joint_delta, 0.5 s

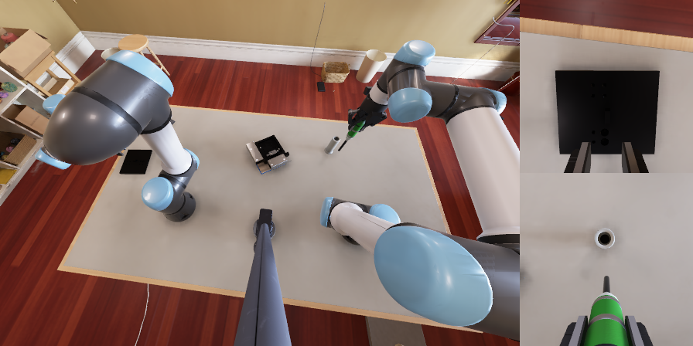R joints -6 -24 116 94 90 -6, 400 -320 297, 3 0 -100, 0 -100 0, 31. L joints -77 -11 133 122 90 19, 269 735 131, 0 0 -100, 99 11 0, 26. Camera -100 7 842, 42 5 -91, 12 -99 0

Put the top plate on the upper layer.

R499500499498499499469 L501569551620500501500
